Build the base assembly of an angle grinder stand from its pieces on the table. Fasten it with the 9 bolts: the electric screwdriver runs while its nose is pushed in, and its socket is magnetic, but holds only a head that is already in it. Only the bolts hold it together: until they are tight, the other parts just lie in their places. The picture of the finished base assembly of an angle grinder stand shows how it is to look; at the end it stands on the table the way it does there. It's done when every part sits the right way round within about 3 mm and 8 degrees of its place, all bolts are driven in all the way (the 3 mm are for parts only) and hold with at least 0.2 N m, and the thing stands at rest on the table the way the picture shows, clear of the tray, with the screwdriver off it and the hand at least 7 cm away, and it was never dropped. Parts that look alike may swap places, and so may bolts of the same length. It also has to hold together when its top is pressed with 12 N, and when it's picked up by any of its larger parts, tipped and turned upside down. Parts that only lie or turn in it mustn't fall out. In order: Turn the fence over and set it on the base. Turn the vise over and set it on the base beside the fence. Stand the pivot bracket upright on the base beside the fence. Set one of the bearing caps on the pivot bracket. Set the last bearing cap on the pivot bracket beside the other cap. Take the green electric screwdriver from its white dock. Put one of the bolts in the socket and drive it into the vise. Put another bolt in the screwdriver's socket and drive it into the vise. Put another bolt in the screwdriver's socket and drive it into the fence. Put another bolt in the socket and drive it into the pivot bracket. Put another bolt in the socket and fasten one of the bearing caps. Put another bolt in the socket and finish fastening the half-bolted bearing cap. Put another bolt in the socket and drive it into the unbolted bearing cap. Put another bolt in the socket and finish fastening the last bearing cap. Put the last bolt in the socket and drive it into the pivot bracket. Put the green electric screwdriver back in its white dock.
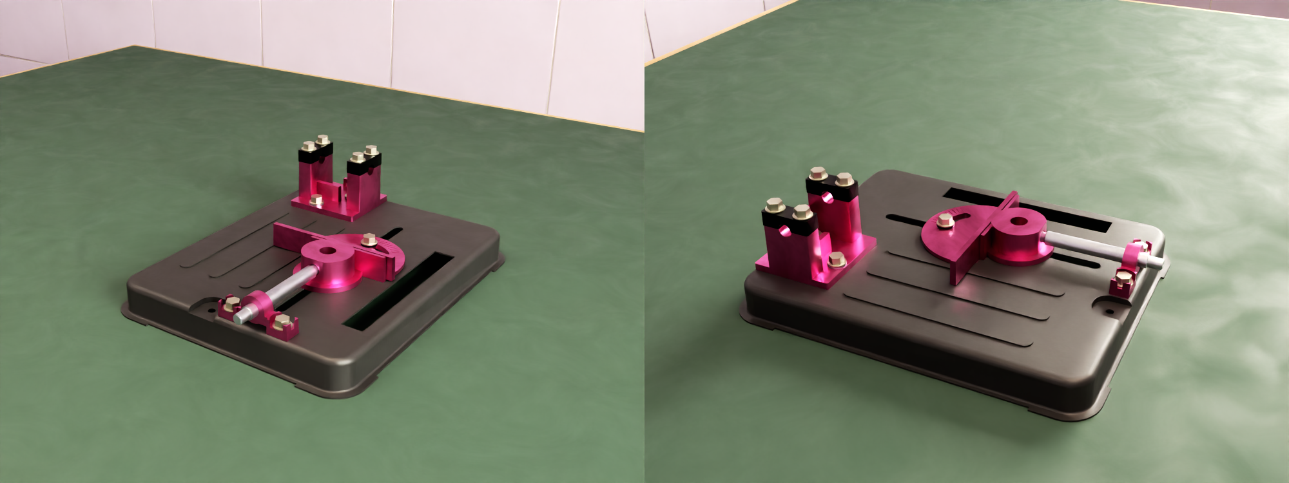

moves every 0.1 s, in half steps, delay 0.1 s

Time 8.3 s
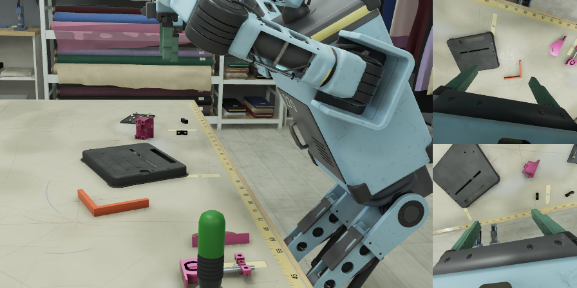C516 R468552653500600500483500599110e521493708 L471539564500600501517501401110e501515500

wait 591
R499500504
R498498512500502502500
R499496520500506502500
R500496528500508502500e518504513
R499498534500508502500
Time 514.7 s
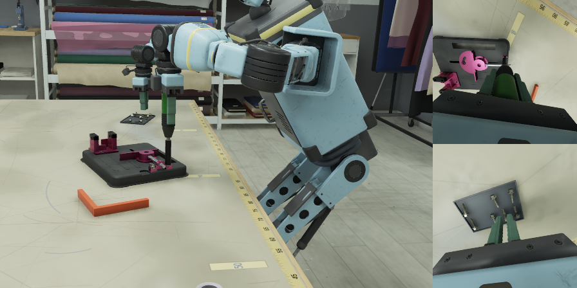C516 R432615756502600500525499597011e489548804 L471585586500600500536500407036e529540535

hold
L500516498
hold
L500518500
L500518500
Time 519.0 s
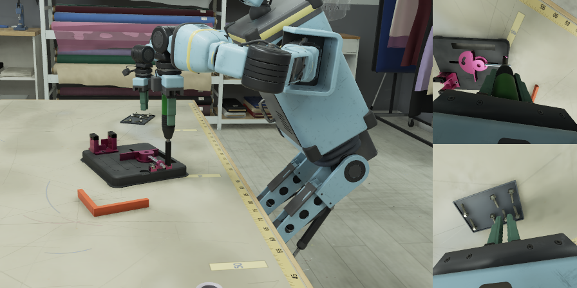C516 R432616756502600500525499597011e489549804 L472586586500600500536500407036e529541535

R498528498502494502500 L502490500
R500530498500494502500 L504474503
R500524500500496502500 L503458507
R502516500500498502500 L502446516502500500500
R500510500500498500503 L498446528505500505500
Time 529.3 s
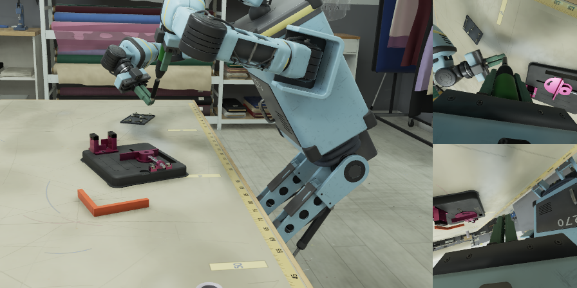C516 R449591672565559453564489576005e459555761 L459559659472589537530545416036e493528566

L498500500503490496500
L500500500507476491500
L500500500514456484500e502492498
Re500502500 L500500500520436475500
L500500500522424471500e504492501
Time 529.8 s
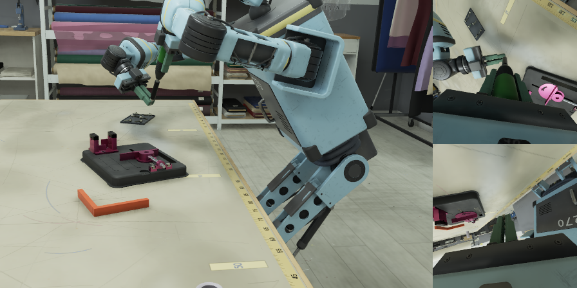C516 R449591672565559453565489575005e459555761 L459559660472589537548546425036e493527566

Re500510502 L502504500525422467500
L500492500525422469500
L502498498523422469500
L502506498523422469500
L500498498523422469500
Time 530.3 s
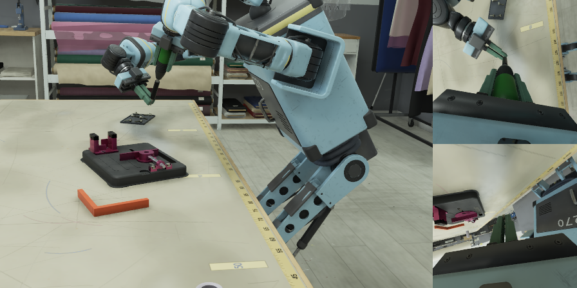C516 R450591672565559453564489576005e459556761 L459560660472589537593534489036e494525566

L502496500523422469500
L502498500523422467500
L502498500523422467500
L500500500523422467500
L500500500515446478500e502490502
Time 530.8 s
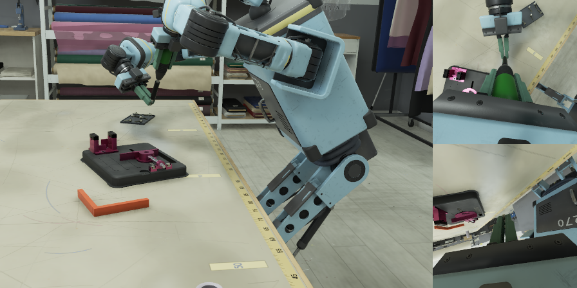C516 R449591672566559453564489576005e459556761 L459560660472589536575496566036e494524566

L500502500505478491500
hold
hold
hold
hold
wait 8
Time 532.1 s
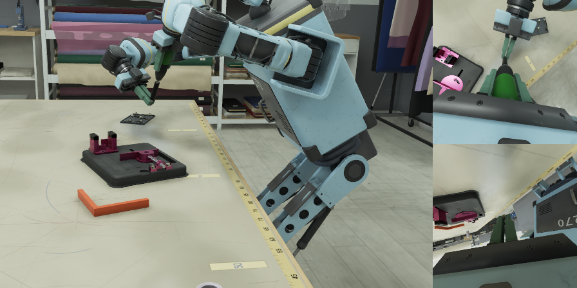C516 R449591672565559453565489576005e459556761 L458560660472589536562488577036e494524566

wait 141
R500500500500500500514
R500502500500500500506
hold
hold
hold
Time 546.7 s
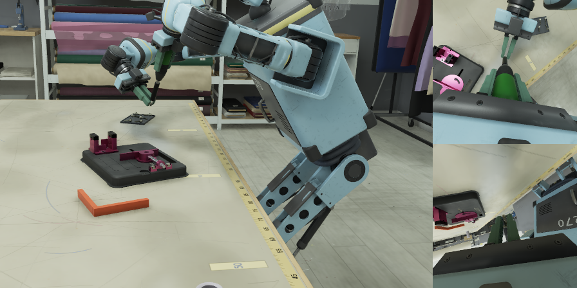C516 R449591672565559453565489576011e459556761 L459560660472589536562488578036e494524566

R497496504
R493490509
R483486518500500502500 L502496498
R476486527499498506500 L503494496
R470492540502496512500 L500496484498500498500
R468500554503496521500 L494502469493500495500
